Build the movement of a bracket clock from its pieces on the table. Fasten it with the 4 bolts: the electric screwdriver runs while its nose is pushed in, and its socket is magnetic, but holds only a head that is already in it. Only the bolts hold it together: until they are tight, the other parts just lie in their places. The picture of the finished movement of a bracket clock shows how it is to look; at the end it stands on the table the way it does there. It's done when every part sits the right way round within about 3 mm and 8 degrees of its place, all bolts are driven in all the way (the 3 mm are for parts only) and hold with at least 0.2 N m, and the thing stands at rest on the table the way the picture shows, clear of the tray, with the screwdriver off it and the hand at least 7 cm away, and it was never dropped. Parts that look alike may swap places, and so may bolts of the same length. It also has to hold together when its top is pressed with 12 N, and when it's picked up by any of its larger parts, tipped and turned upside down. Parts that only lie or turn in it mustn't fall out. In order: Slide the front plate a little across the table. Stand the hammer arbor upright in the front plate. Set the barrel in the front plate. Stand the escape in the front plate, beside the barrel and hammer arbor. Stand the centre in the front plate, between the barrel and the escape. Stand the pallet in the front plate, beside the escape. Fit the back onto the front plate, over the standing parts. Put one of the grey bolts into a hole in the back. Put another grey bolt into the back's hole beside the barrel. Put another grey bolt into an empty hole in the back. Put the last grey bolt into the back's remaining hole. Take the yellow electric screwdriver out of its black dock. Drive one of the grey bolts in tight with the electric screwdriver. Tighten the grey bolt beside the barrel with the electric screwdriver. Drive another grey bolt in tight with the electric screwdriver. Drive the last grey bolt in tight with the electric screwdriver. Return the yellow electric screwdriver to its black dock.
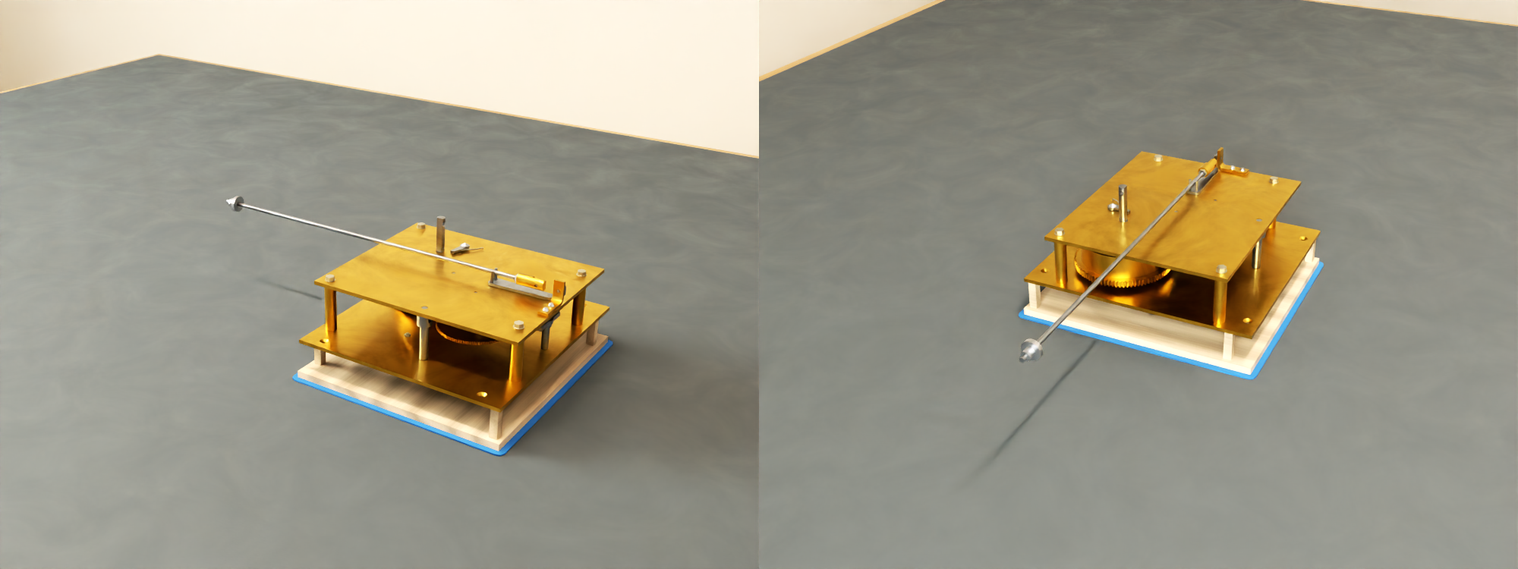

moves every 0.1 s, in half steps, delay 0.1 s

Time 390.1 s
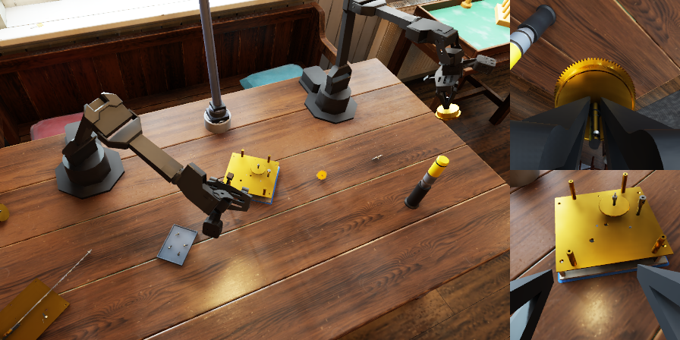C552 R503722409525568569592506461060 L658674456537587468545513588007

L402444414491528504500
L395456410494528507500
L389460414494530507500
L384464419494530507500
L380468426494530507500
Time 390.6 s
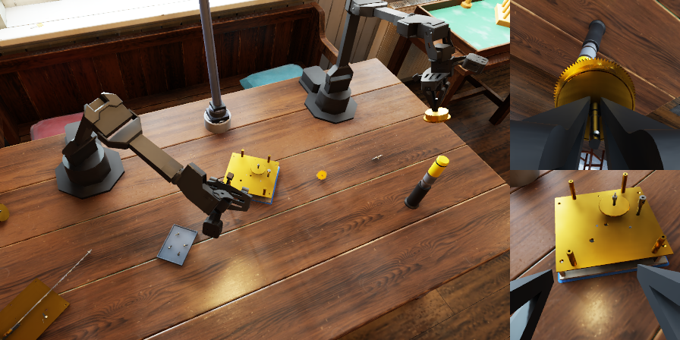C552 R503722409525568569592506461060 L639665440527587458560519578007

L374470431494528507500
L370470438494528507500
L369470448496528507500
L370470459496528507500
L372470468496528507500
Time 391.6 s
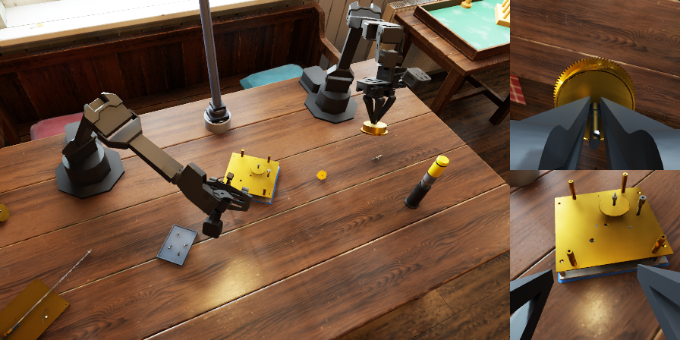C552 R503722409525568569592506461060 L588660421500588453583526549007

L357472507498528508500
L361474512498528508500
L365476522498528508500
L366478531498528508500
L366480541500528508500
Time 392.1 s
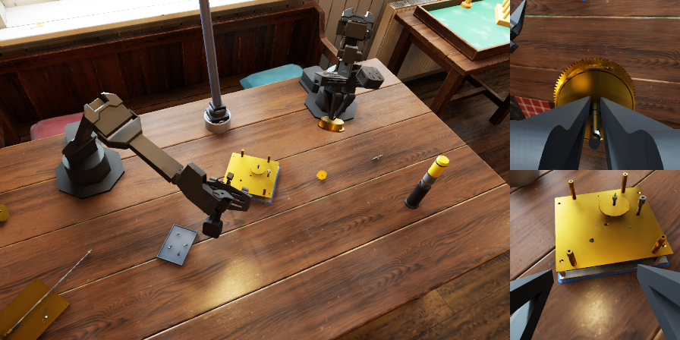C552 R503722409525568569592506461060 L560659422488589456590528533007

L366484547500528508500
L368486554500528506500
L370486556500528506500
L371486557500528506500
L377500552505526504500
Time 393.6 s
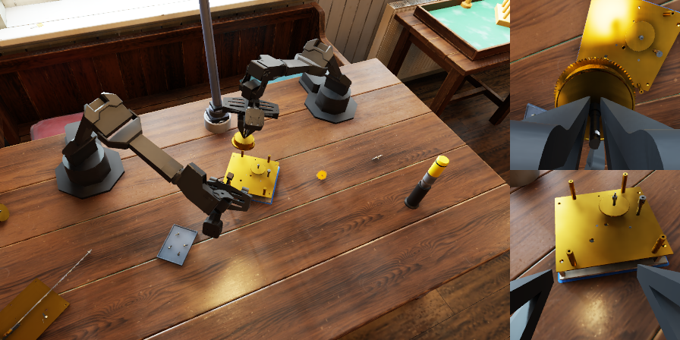C552 R503722409525568569592506461060 L507694432487598488599514507007

L492616491513500489500
L493588494505500495500
L495550495497500503500
L497526495492500506500
L499506498
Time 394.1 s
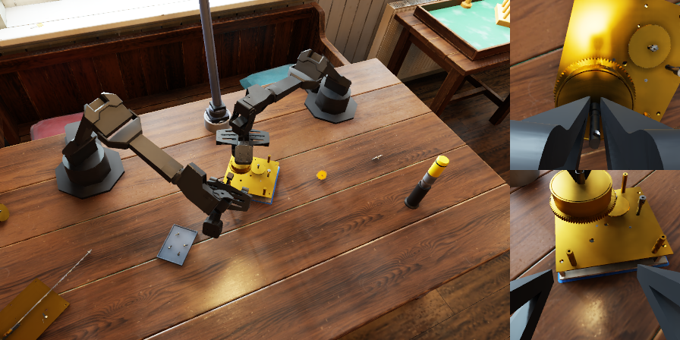C552 R503722409525568569592506461060 L506716431495600498600505508007

L499478498489500509500
L499464498
L499464496492500506500
L500470494
L500470494495500505500
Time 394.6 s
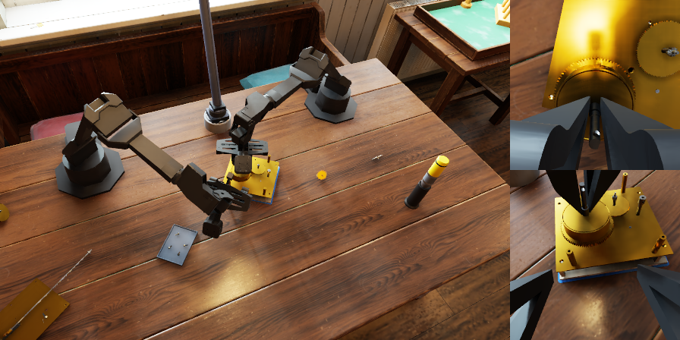C552 R503722409525568569592506461060 L506726431495600498600505508007

hold
hold
L500466494
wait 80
L500482494
L502500494497500503500
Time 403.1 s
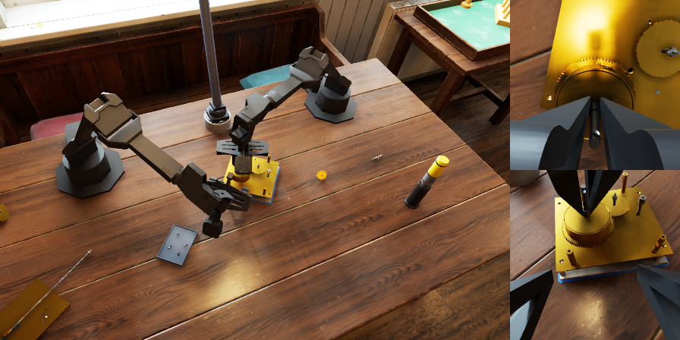C552 R503722409525568569592506461060 L506727431496600498600505508007

L502512494
L504510493
L502504492499500504500
hold
L498478493497500503500
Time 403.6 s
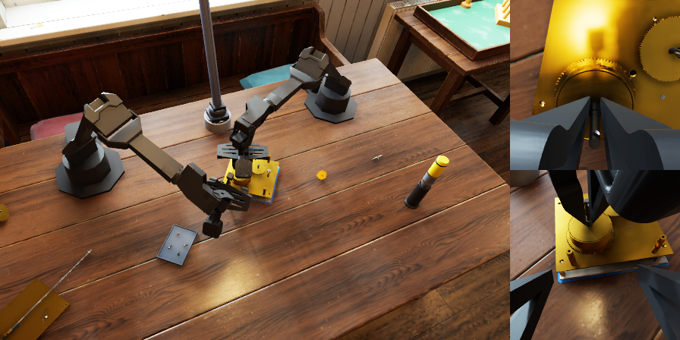C552 R503722409525568569592506461060 L507731431496600498600505508007

L495460490493500504500
L495452490492500506500
hold
L493460494
hold
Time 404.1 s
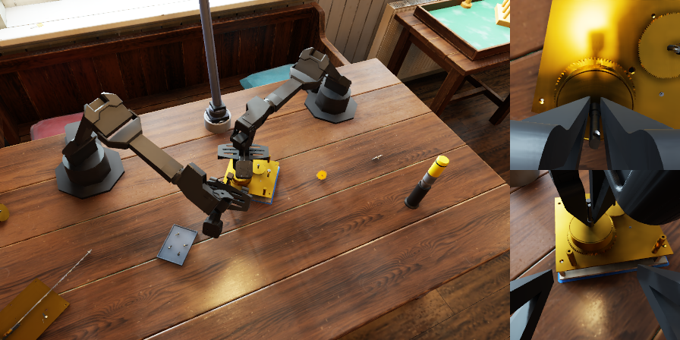C552 R503722409525568569592506461060 L507731430496600498600505508007

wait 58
L495474496495500505500
L496490499498500501500
L496502501500500500500
hold
L496492501
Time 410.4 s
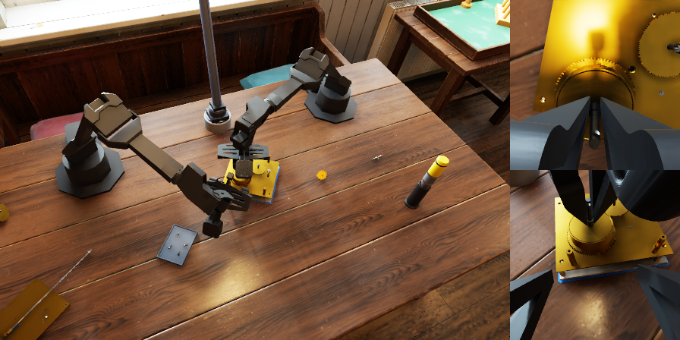C552 R503722409525568569592506461060 L507731430495600498600505508007

L492470498495500505500
L490460497
L489458495
hold
L491460495
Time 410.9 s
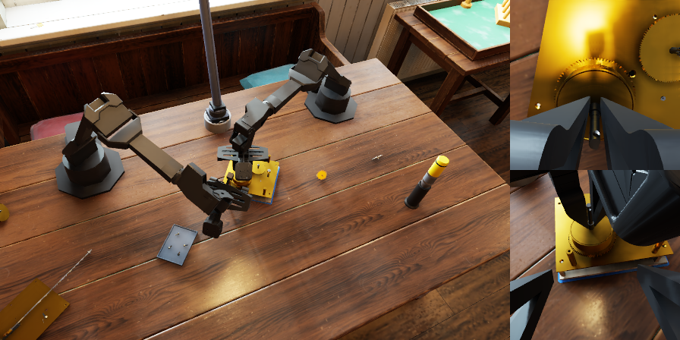C552 R503722409525568569592506461060 L507732430497600499600503508007

L493464496494500507500
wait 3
L495470496
L494484498497500503500
L494494498498500501500
L496496499
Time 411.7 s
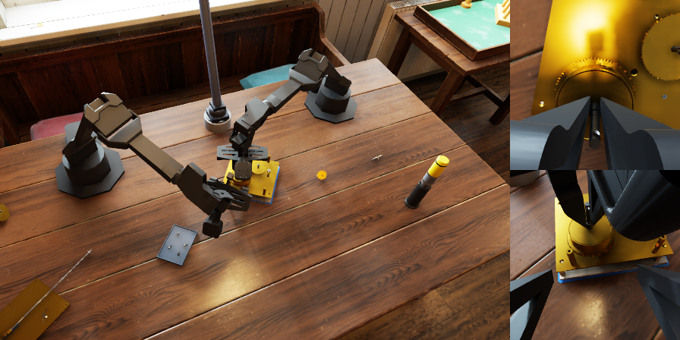C552 R503722409525568569592506461060 L506732430496600499600504508007

L494492498
L492476498495500503500
L493464496495500505500
L491462495
L491462495494500507500
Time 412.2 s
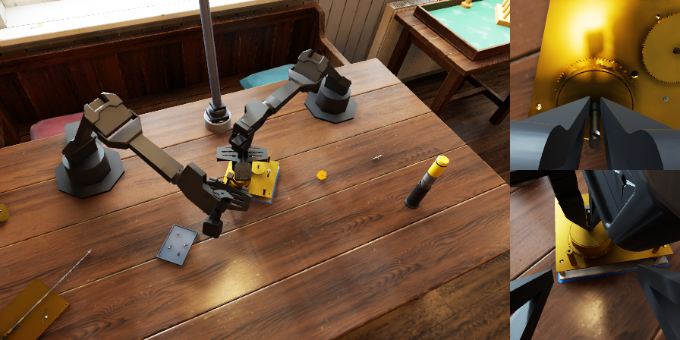C552 R503722409525568569592506461060 L507733431497600499600503508007

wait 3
L493470496
L497480497497500503500
L501492498498500501500
L500494500
hold
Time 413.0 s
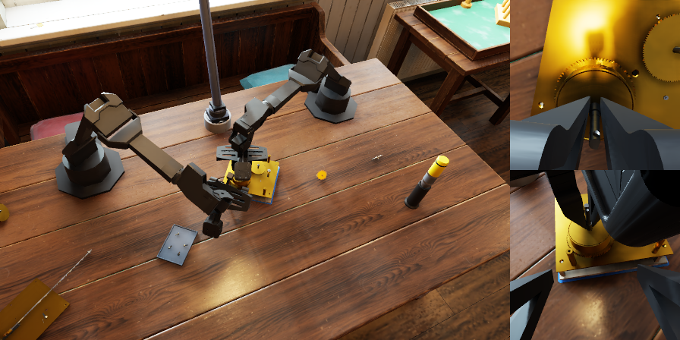C552 R503722409525568569592506461060 L506733430497600499600503508007

L497478497
L493466496495500505500
L491462495494500507500
hold
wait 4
L493474496495500505500
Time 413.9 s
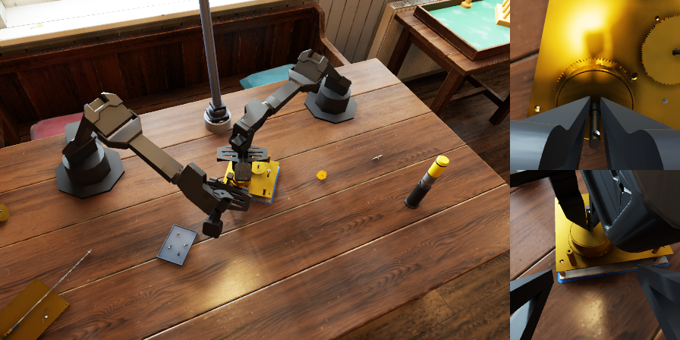C552 R503722409525568569592506461060 L507733431497600500600503508007

L495492496497500503500
L495498496498500501500
L497500497
hold
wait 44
L497492497498500501510
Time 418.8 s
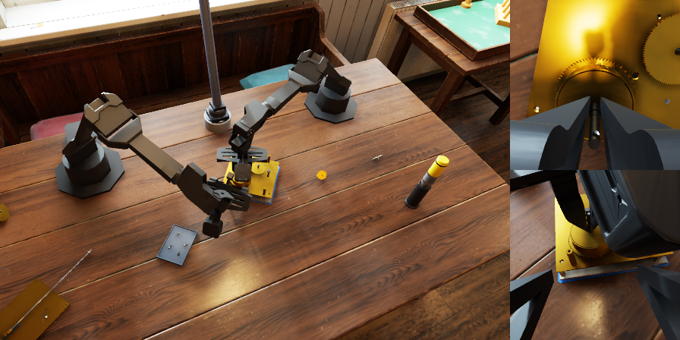C552 R503722409525568569592506461060 L507734431497600500600503508007

L495478496495500505500
L495464495494500507500
L495462495
hold
hold
hold
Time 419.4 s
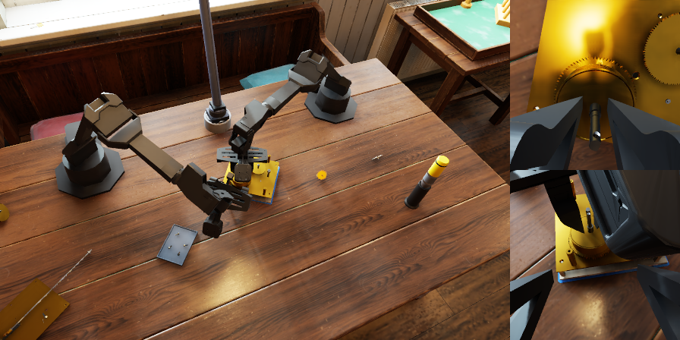C552 R503722409525568569592506461060 L507734430497600499600503508017

hold
hold
hold
hold
hold
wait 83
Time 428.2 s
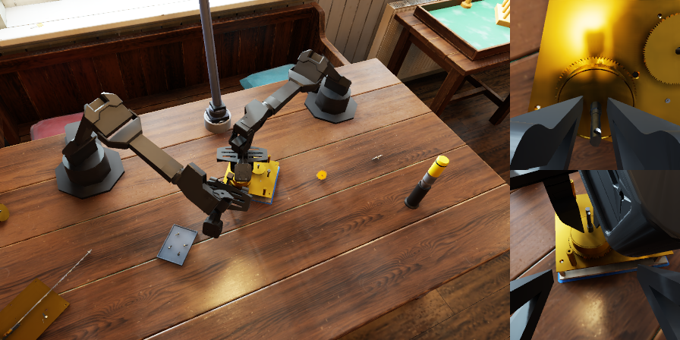C552 R503722409525568569592506462060 L507734430497600499600503508017

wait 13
L495464495
L495452495495500503500
L495436495498500501500
L496404493
L498386493497500503496
L505378497495500505500
R504476501500502494500 L510380501491500508500
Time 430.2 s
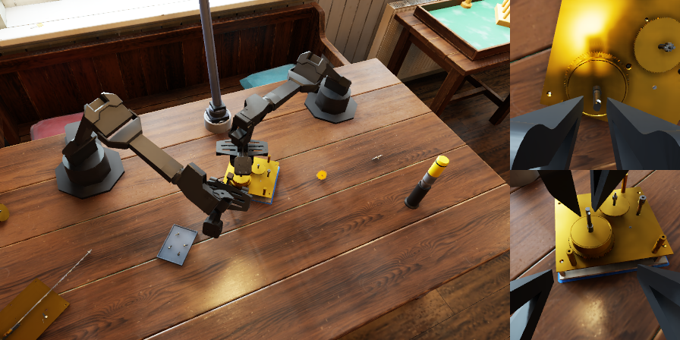C552 R503722409525568569592506462060 L506724430497600499600503508013

R505456518502506484500 L516386501489500509500
R506436537506514473500 L521378500487500511500
R504426557511526462500 L530356502484498514500
R501432571516538459500 L538344505483498516500
R488464571520550466500 L545340509480498517500
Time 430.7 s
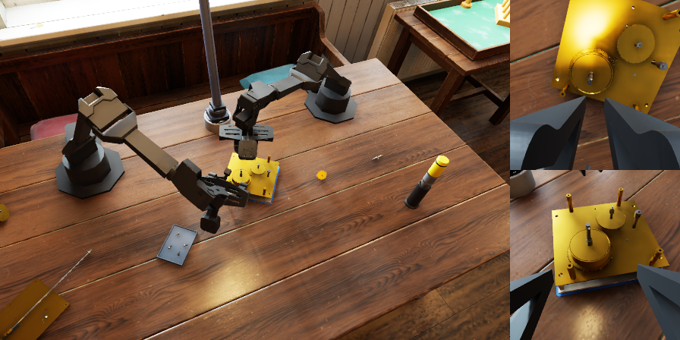C552 R503718413534563570590500456060 L509708430495600497600505508013

R474494561522558475500 L551338512478498519500
R458524544518562488500 L554338515476498518500
R448544531515560500500 L560346521478498519500
R445554518510552507500 L569358522479496515500
R450552509507540510500 L584374520484496512500
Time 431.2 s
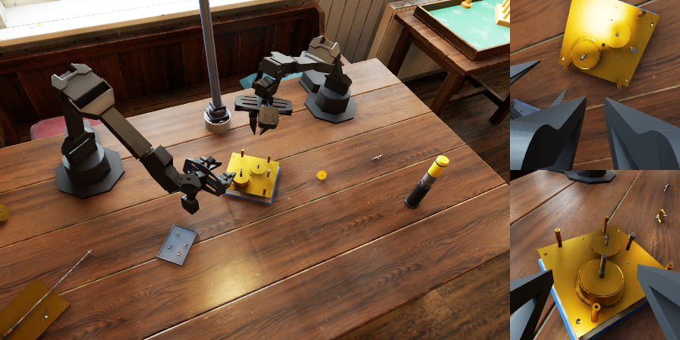C552 R497722424565549558568497427060 L518684432487598487599514509013

R460542503505530512500 L603404511490494505500
R468530501504522509500 L624440504500492500500
R481512501 L635474499510490495500
L639498500515488492500
R501490498499502498500 L636510504519488491500
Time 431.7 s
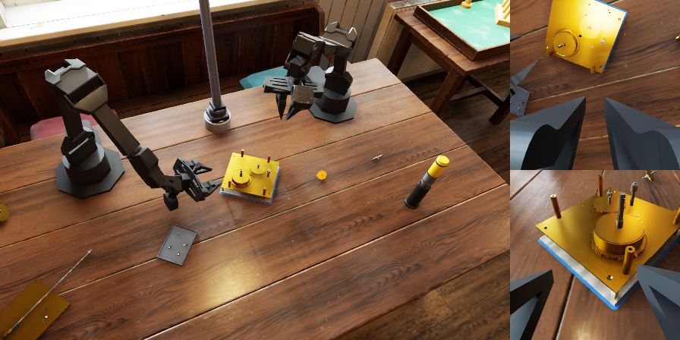C552 R488733426571553547551506415060 L536673432487598485598515512013

L629518508521490491500
R505486497 L617540506527492493500
L599564501531492492500
L575584499535492493500
L551602496538494492500
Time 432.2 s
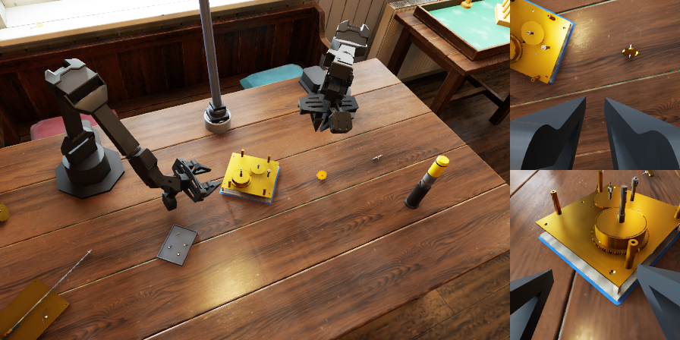C552 R488734426571553546551507414060 L561682431495600503598504521013

L532614497540496493500
L526616497538498492500
L527618501537498494500
L529618502537498494500
L531614509537498496500
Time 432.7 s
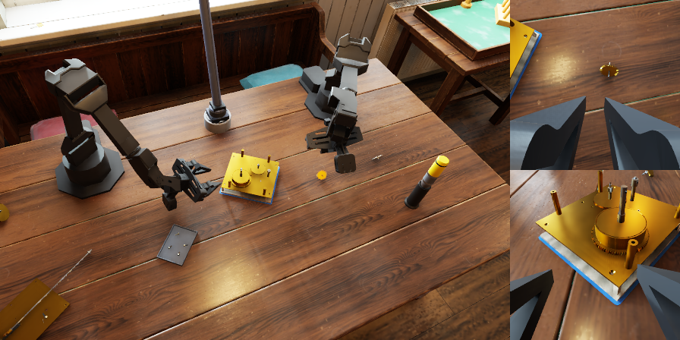C552 R488734426571553546551507414060 L569705430500596529597493523013

L532608513537498496500
L527596516532498497500
L522582517528496496500
L516566515523498498500
L513550514519498499500
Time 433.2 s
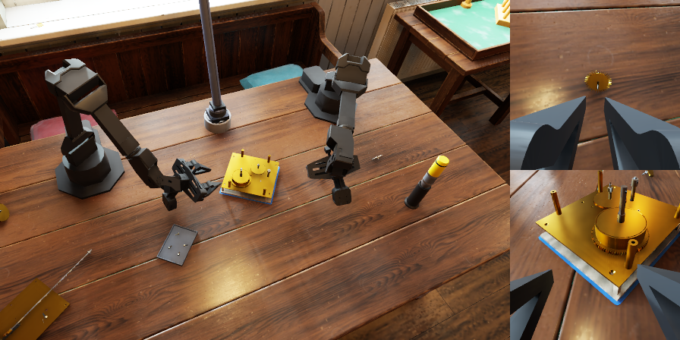C552 R488734426571553546551507414060 L574727432503586551596484522013

L507530510
L505510505
L502492501499500502500
L499484496496500501500
L499482496
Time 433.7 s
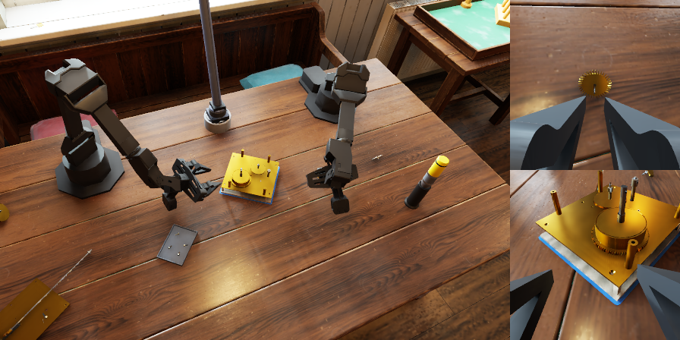C552 R488734426571553546551507414060 L576735434503581558596481522013

L499482496494500500500
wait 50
L499482498
L500494508493500502500
L501506519
L501512525
L501510527
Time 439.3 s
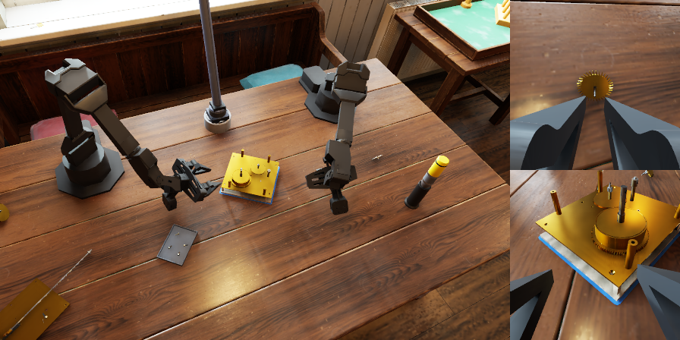C552 R488734426571553546551507414060 L576738436503581559596480522013

L499506525
L499498518
L497488510
hold
L495480496494500500500
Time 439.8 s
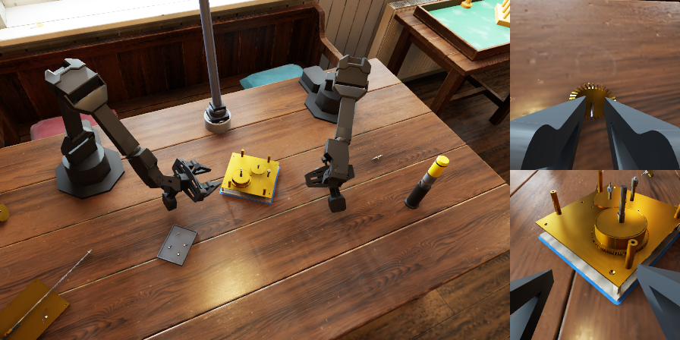C552 R488734426571553546551507414060 L577744442503581559596481522013

L495482495
L496482493
hold
L498482493
hold
hold
L498482493496500501500
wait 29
L497488495498500501500
L498494499499500502500
L498496499
hold
L498494499
L499488498498500501500
L497486497496500501500
hold
hold
hold
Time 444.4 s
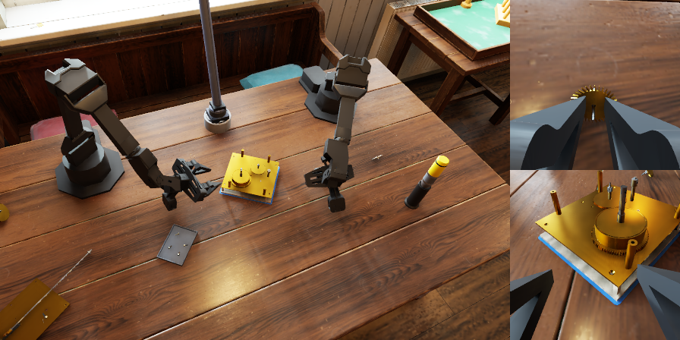C552 R488734426571553546551507414060 L577744442503581559596481522013

hold
L497486495
L499490498498500501500
L499496498500500500500
L499500498
hold
L499492496
L498484493496500501500
L496482491
L496482491
hold
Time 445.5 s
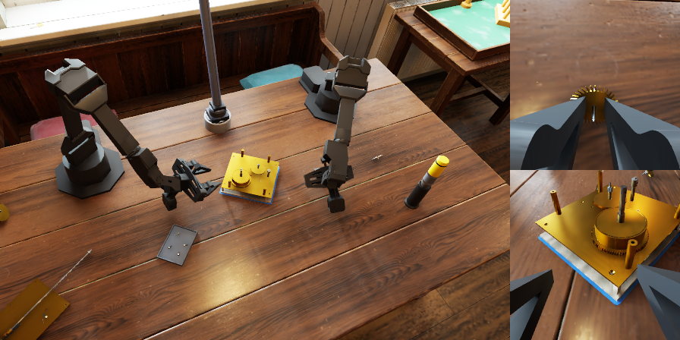C552 R488734426571553546551507414060 L577745442503580560596480522013

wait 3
L498486493
L497494497498500499500
L497498497
L497500497500500500500
L497496497
L497490495496500501500
L498484493
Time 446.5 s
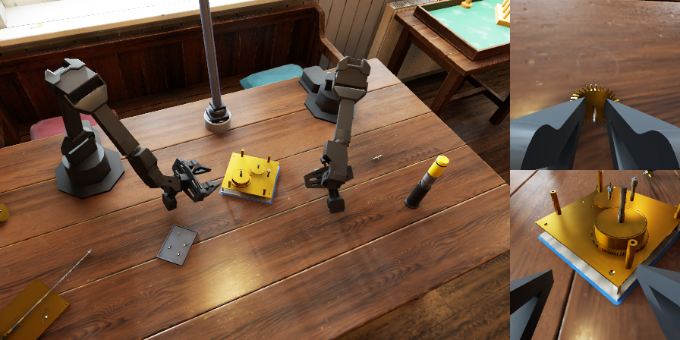C552 R488734426571553546551507414060 L577745442503580560595480522013

hold
hold
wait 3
L497484495496500501495
hold
L497484495496500501495
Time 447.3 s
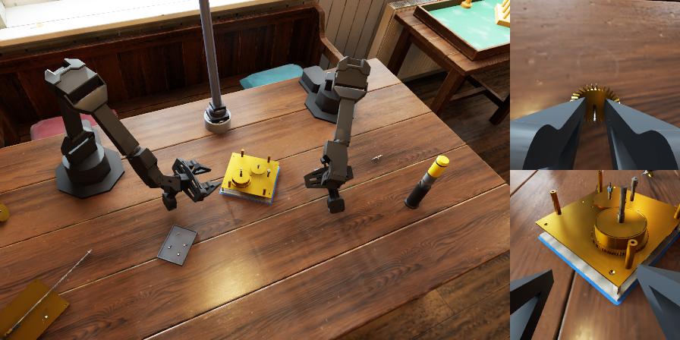C552 R488734426571553546551507414060 L577745442503580560595480522008

L497484495496500501497
hold
hold
hold
L497484495496500501497
hold
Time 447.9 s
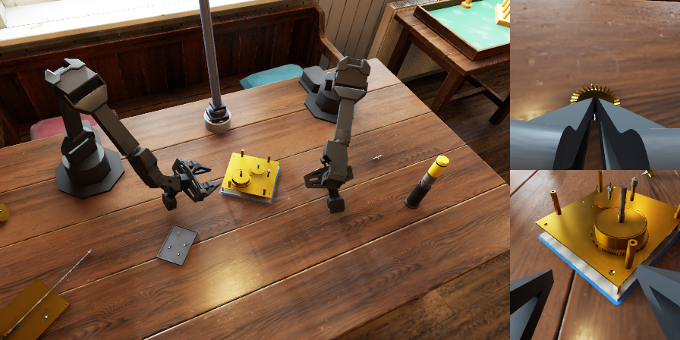C552 R488734426571553546551507414060 L577745442503580560595480522002

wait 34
R507486498 L498482493
R517468499500500494500 L496458493493500502500
R534444499501498490500 L492428491491498502500
R551414498500496485500 L481408486481490495500
R563388497501492482500 L464398479466480486500
R565376498501492482500 L447412474456470479500
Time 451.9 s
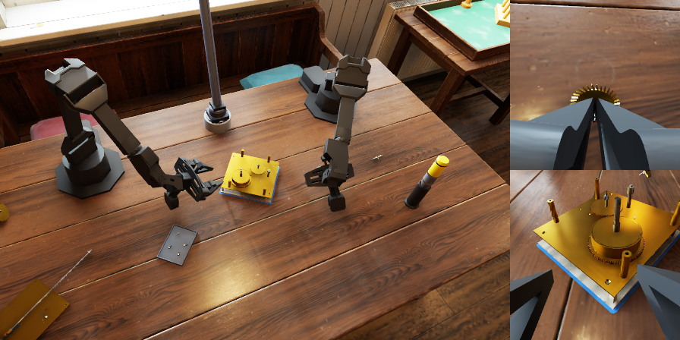C552 R491730426571552547551508414060 L576741442503580560595479524002

R562376501502492484500 L435430473450464477500
R553384505500492485500 L430446476447460481500
R541394508499492487500 L432452474448458485500
R533408509 L429450473446456491500
R526418510497494489500 L425448472447454495500
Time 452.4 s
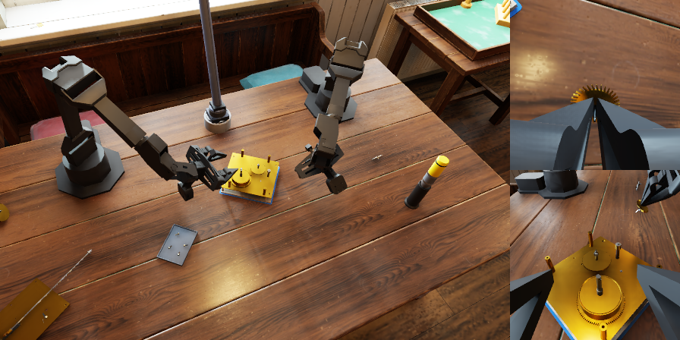C552 R501713425572546551554508416060 L565732438504593537581475554002

R520434510497496489500 L422440474448452500500
L419432477448452506500
R507464504 L418426483451452511500
R504476501500500494500 L418422487451452517500
R504478501499500496500 L419420492454452522500
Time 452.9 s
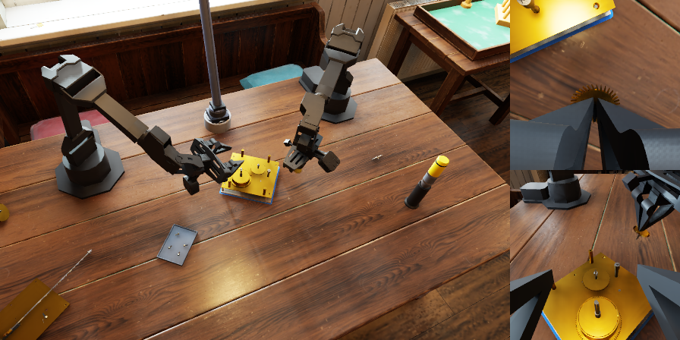C552 R504707427572545553556507417060 L550726434499600508555494583002

L421418492457452527500
L422414496460452532500
L423412501462452537500
R504478501 L421406509463454541500
L421400515466456545500
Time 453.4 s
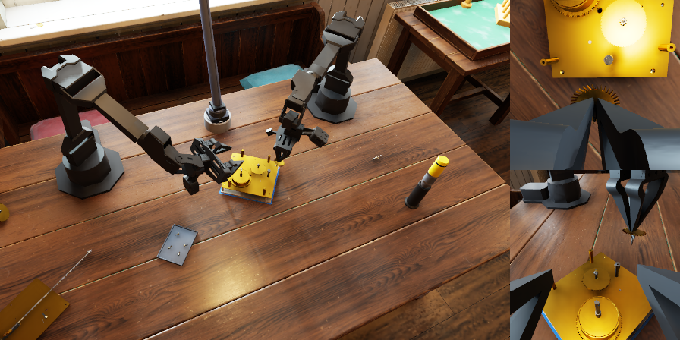C552 R504707427572545553556508417060 L535716433486597480520522595002

L419394521471460550500
L421394523474462553500
L422420517479466550500
L425454508485472544500
L439480495489482532500
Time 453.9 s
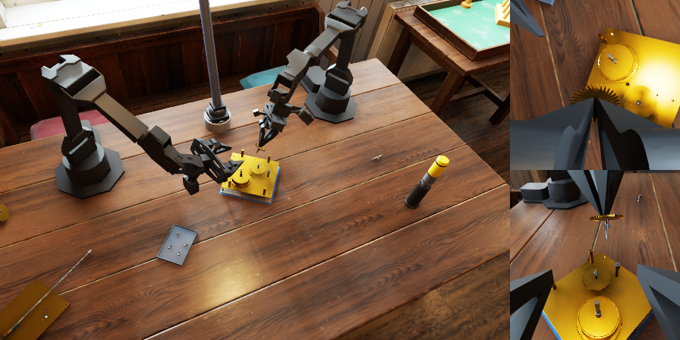C552 R504707427572545553556508417060 L521703436470587460485537592002

L457490484
L476498481493496510500
hold
L492484491
L497480497
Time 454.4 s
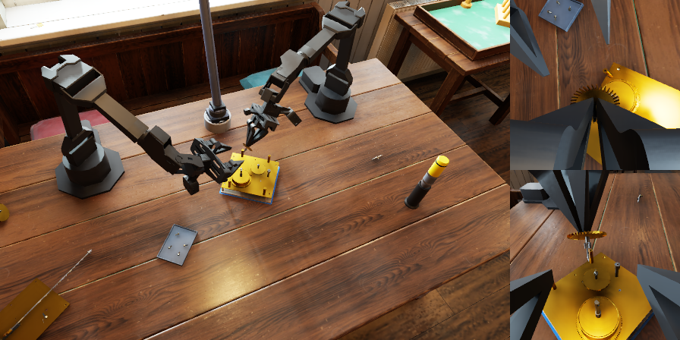C552 R504707427572545553556508417060 L511703435461579453469537588002

L498478499
hold
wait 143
L498478499495502503500
L499472498486508498500
L501466498477518493500
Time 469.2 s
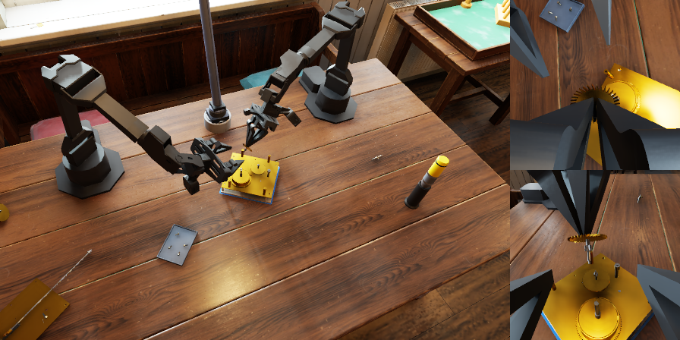C552 R504706427572545553556507417060 L511703435461579452469537587002

L501464498470524487500
L499462502468526487500
L499462502468526487500
L499464504468526487500
L499466504468528487500
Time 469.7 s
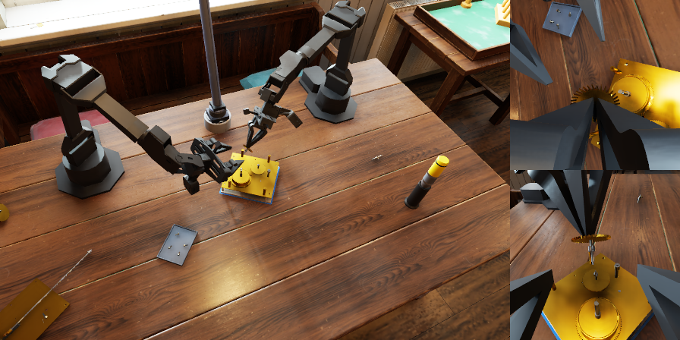C552 R504706427572545553556507417060 L511703434462576448486551585002

L499464504468528487500
L496464505468528487500
L496464505468526487500
L496464507469526485500
L496462507471526485500
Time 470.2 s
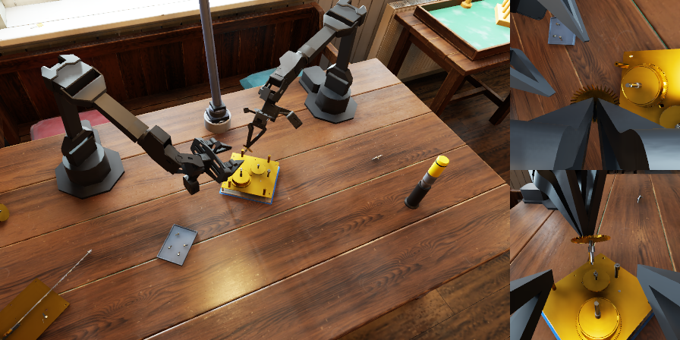C552 R504706427572545553556507417060 L511703434461572442509566575002

L496464505476520491500
hold
L498468499491504504500
L498472499
hold
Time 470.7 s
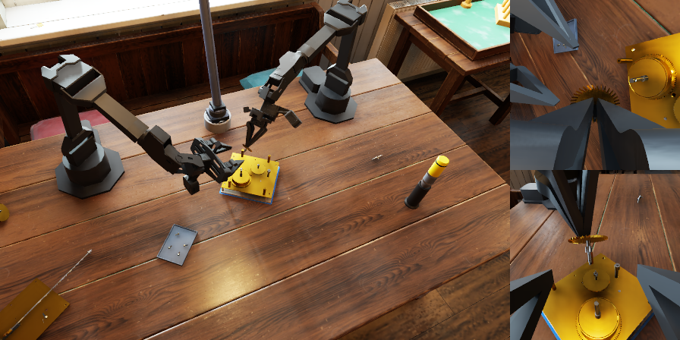C552 R504706427572545553556507417060 L511703435460569439524572565002

L499472498
hold
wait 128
R496494499497502497500 L501468504496502501500
R482514497494504500500 L506458516494508492500
R466542496491506504500 L508464523496516478500
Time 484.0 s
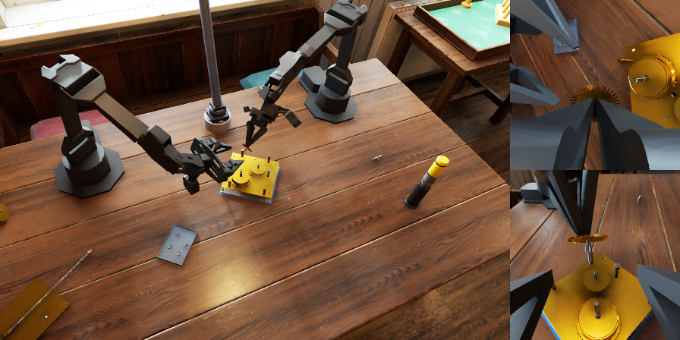C552 R504707427572545553556507417060 L511703435460569439525572565002

R453564497488508507500 L503484526498526464500
R449572498487510509500 L501502525500532456500
R448570500488510511500 L500518521502536451500
R452558499491508510500 L503530520505538447500
R461542499492506506500 L503528520507540448500
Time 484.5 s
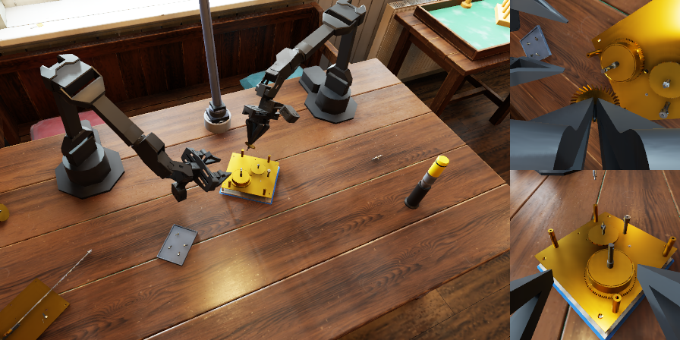C552 R495724427569555546552506415060 L513706440471580447557558558002

R471522498493504502500 L505524520508542450500
R485506496 L504522522510542451500
L504524524513544454500
R500488494499502498500 L503526526515544454500
R502488494 L502536523514542458500
